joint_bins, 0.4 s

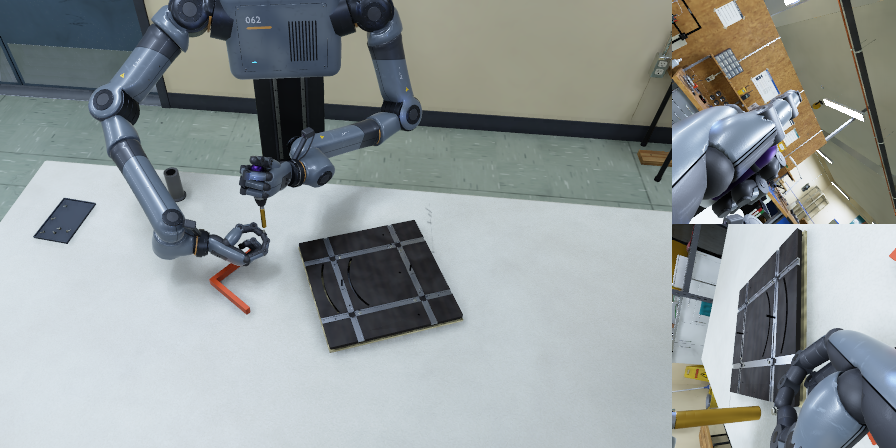R joints 37 50 -55 78 143 -60 20, 491 -65 91, -59 81 6, 64 51 -57, 0, tips 17 40 107, 24 50 109, 6 44 68, -13 42 60. L joints 9 22 -48 113 31 8 78, 480 -117 287, -5 -96 26, -98 -1 -22, 0, tips 70 -94 79, 25 -47 84, 6 -36 73, -13 -37 72. Torso joints 655. Base. Camera 1411 43 1087, -69 5 -73, 7 100 0

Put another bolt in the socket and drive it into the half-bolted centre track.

128 129 128 131 128 131 129 0 128 128 128 128 128 128 128 128 128 128 128 128 128 128 128 127 128 129 128 0 128 128 128 128 128 128 128 128 128 128 128 128 128 128 128 128
